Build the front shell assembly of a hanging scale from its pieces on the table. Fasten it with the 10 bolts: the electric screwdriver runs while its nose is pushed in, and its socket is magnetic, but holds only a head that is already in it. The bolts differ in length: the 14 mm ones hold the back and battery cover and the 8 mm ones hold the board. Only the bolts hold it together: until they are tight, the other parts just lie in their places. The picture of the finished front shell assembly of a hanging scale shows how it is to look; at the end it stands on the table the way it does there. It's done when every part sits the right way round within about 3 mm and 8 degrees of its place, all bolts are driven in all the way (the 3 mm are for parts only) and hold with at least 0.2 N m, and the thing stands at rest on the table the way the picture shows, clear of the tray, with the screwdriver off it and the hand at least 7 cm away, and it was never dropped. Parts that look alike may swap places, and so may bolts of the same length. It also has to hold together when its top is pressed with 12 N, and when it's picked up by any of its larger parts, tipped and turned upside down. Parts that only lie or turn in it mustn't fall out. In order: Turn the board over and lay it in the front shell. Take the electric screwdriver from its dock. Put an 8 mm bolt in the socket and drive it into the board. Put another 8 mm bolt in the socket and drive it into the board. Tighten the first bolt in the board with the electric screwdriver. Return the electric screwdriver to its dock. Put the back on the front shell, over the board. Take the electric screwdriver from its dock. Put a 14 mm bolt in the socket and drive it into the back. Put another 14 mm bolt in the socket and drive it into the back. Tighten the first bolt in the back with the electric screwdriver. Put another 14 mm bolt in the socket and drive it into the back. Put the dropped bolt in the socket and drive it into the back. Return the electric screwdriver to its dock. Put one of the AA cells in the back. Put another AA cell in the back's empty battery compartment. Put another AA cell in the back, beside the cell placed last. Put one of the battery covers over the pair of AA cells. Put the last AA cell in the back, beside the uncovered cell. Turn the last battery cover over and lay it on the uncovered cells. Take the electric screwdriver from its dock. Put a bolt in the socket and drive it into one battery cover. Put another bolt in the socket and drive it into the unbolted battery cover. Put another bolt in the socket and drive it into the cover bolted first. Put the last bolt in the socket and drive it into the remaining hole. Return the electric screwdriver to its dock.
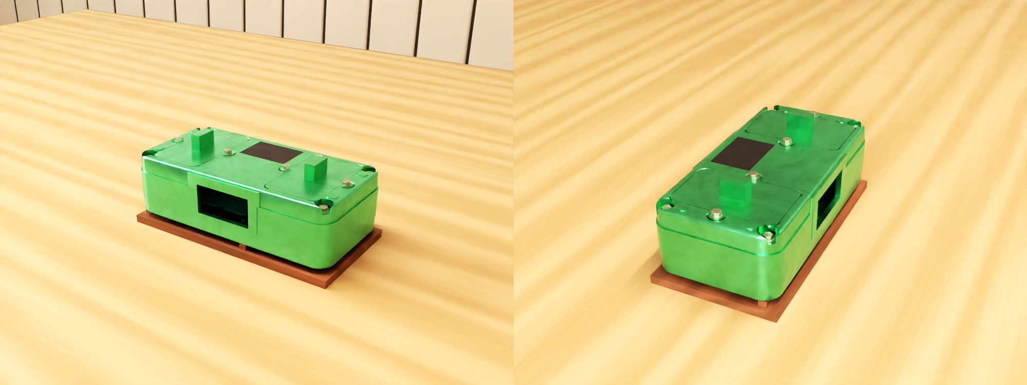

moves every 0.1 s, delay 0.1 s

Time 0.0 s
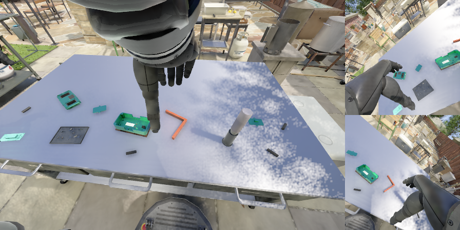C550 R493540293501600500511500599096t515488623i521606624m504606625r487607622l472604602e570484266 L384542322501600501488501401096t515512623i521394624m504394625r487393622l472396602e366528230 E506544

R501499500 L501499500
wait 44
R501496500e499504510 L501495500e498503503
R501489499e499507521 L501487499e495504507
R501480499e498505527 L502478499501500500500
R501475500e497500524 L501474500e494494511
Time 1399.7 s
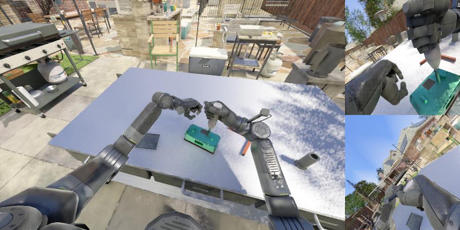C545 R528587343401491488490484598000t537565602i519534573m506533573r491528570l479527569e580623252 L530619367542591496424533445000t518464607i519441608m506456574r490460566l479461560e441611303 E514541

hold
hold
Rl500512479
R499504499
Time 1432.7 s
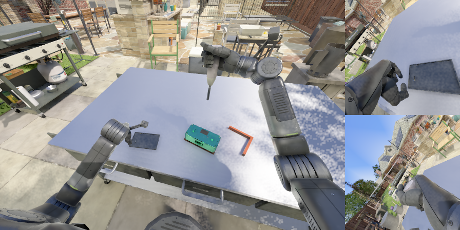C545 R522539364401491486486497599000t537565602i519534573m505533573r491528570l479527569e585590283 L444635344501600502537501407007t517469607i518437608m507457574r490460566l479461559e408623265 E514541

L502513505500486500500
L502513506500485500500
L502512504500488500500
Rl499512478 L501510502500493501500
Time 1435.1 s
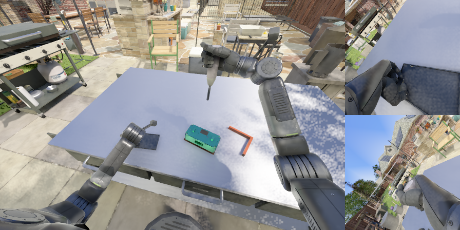C545 R522540364401491486486497599000t537565602i519534573m506533573r491528570l479527569e584590283 L447649349499600501562501421008t517469606i518437608m507457574r490460566l479461559e419628268 E514541

L500500499
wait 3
Rt498507496 Lt500496500i500503500
Lt500495500i500505500
hold
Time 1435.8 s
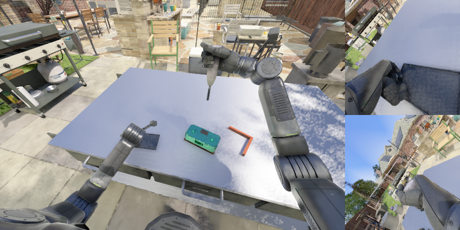C545 R522540364401491486486497599000t537565602i519534573m506533573r491528570l479527569e584590283 L446649350499600502562502421007t517468606i518437608m507457574r490460566l479461559e419628268 E514541

Li500505500
Lt500499500i501505500
Rl498511479 Lt500499500i501505500
Rt497508495 Lt500498500i501505500
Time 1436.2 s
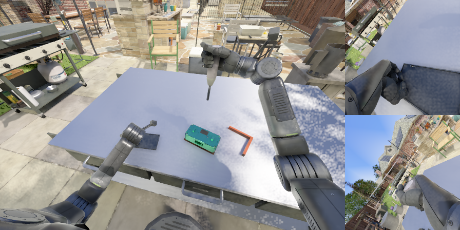C545 R522540364401491486486497599000t537565602i519534573m506533573r491528570l479527569e584590283 L446649350499600502562502421000t517464607i518442608m507457574r490460566l479461559e419628268 E514541

Lt500497500i500505500
Rm499510483
Rl499512479 Lt500496500
Lt500500499
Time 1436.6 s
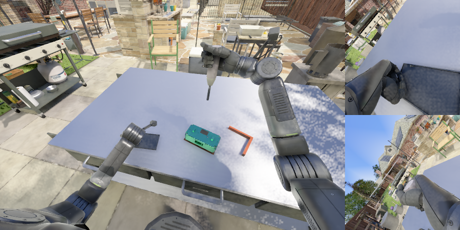C545 R522540364401491486486497599000t537565602i519534573m505533573r491528570l479527569e584590283 L446649349499600501562502421000t517462607i519448608m507457574r490460566l479461559e419628267 E514541

Rr498514480 Lt501498498i501503498m500500499r500499499l500500499
Lm500500497r500500497l500500498
Lt500498499m500500497l500500497
Rt496508495i502510480 Lm500500497r500500497
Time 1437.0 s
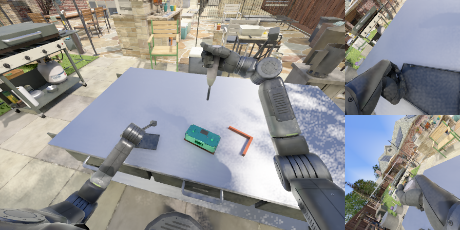C545 R522540364401491486486497599000t537565602i519534573m505533573r491528570l479527569e584590283 L446650349499600501562501421000t518461606i520448608m507457572r490460564l479461558e419628267 E514541

Rl500512478 Lm500500497r500500497l500499498
Lm500500497r500499498l500499498
L500497499r500499498
L500495499
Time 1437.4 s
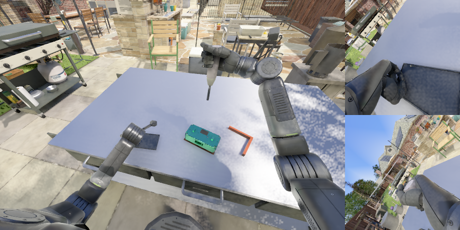C545 R522540364401491486486497599000t537565602i519534573m505533573r491528570l479527569e584590283 L446650349499600501562501421000t518461606i520448608m507457568r490460561l479460555e419628267 E514541

Rm500510483 L500493500
L500493500
L500495499
hold
